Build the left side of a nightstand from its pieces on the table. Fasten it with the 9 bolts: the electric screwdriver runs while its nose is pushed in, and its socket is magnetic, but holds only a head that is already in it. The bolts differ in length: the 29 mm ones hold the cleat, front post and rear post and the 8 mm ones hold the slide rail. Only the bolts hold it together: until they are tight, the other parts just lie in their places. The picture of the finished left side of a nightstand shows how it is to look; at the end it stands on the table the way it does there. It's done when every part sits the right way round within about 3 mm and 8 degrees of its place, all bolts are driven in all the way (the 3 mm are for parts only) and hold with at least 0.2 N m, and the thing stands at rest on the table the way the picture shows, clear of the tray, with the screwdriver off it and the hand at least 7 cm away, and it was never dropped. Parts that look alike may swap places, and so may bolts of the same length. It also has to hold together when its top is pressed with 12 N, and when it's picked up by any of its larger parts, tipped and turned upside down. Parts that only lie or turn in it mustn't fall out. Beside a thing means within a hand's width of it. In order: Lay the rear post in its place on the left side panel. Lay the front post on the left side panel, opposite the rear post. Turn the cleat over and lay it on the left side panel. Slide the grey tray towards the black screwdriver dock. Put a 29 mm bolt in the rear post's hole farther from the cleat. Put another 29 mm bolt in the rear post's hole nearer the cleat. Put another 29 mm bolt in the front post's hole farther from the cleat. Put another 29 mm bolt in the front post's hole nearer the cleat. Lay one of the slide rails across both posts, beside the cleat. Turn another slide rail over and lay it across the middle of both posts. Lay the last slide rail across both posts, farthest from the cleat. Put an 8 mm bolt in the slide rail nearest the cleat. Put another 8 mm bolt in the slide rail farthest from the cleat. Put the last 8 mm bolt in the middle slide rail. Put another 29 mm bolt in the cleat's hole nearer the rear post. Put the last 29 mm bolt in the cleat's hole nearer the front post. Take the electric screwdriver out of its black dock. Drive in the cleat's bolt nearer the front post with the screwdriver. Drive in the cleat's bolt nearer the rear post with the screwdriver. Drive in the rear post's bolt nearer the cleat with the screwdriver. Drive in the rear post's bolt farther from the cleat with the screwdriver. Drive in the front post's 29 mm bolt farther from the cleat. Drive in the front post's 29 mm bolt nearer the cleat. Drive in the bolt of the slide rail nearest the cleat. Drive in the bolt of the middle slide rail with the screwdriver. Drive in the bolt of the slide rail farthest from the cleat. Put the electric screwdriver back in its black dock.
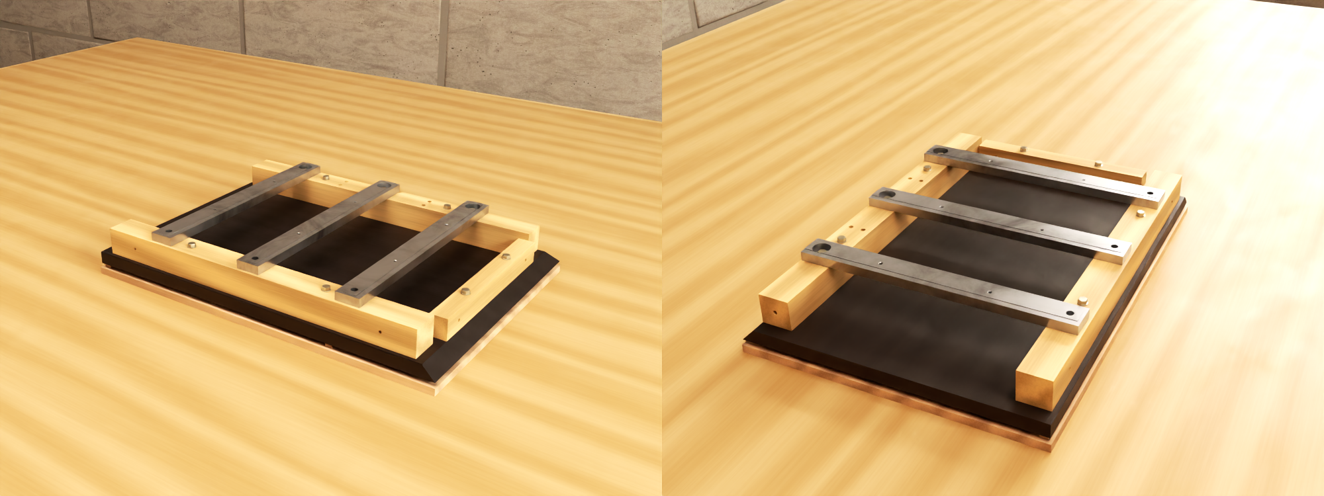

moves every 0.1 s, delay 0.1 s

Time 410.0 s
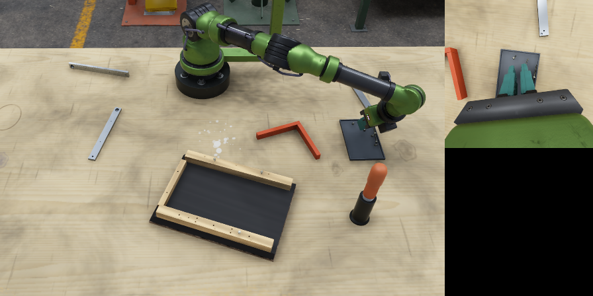C550 R599737471489584553598500521013e534675468

R506498498515530501500
R506498499513525499500
R504498499509518499497
R502498499505511499500
R501499500502505499500
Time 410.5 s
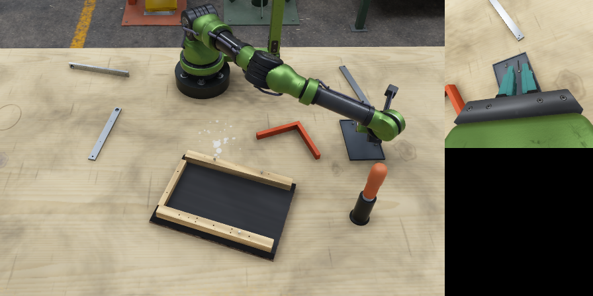C550 R601735471514571569598500480015e523678460

R500500500501502500500
hold
hold
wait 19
R500501501
R501504505
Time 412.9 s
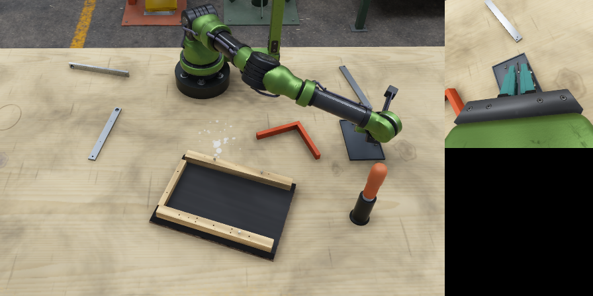C550 R601736471515571569598501479012e522678459

R501507510
R500510514
R499512514500499500500e495505496
R499511509
R500508504
